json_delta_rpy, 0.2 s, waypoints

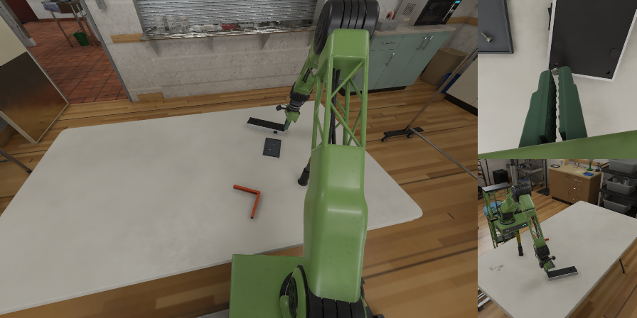R 911 -58 45, -4 14 -99, 100 6 -3, 6. Base. Head 2 48. Camera 19 197 747, 67 2 -74, 3 -100 0

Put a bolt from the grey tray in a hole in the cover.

{"arm": {"position": {"x": -0.2, "y": 0.1, "z": -3.7}, "grip": 0.00}, "base": {"forward": 0.0, "left": 0.1, "turn_left": 0.0}}
